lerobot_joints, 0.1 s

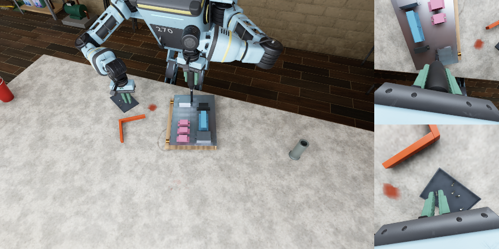R joints 91 30 -72 103 67 -97 47, 488 -123 37, 1 1 -100, 35 -94 0, 10. L joints 113 50 -72 127 -86 103 -110, 403 205 194, 1 0 -100, -12 -99 0, 37. Torso joints 377. Base. Camera 1093 458 857, -55 -23 -81, -34 94 -3
{"right_j1.pos": 91.1, "right_j2.pos": 30.4, "right_j3.pos": -71.8, "right_j4.pos": 102.9, "right_j5.pos": 66.6, "right_j6.pos": -97.3, "right_j7.pos": 46.6, "right_grip.pos": 10, "left_j1.pos": 112.9, "left_j2.pos": 50.1, "left_j3.pos": -71.9, "left_j4.pos": 127.3, "left_j5.pos": -85.7, "left_j6.pos": 102.9, "left_j7.pos": -110.0, "left_grip.pos": 34, "t1.pos": 377.1, "forward.pos": 0.0, "left.pos": 0.0, "turn_left.pos": 0.0}

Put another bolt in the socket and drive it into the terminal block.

{"right_j1.pos": 90.6, "right_j2.pos": 29.9, "right_j3.pos": -72.2, "right_j4.pos": 101.8, "right_j5.pos": 66.0, "right_j6.pos": -96.6, "right_j7.pos": 46.2, "right_grip.pos": 10, "left_j1.pos": 117.8, "left_j2.pos": 49.9, "left_j3.pos": -73.7, "left_j4.pos": 125.6, "left_j5.pos": -81.9, "left_j6.pos": 102.9, "left_j7.pos": -110.5, "left_grip.pos": 25, "t1.pos": 382.8, "forward.pos": 0.0, "left.pos": -0.1, "turn_left.pos": 0.0}
